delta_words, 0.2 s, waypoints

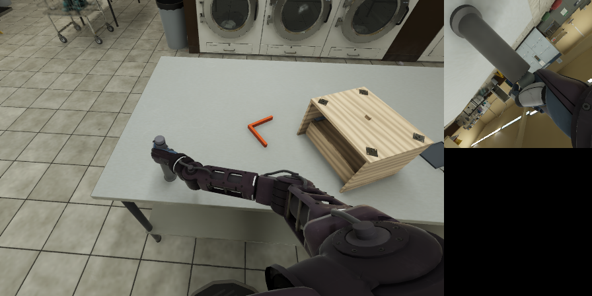R -198 548 460, -17 8 98, -97 14 -18, 0, tips 28 52 87, 17 31 62, 5 32 63, -8 27 60, -19 29 60. Base. Head -26 51. Camera 688, 0 78 62, 100 0 0

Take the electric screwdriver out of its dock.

R right 1 up 44 near 1 tipaway 0t501505497i501508486m500504484r499508484l501506480 B500501500 E501500
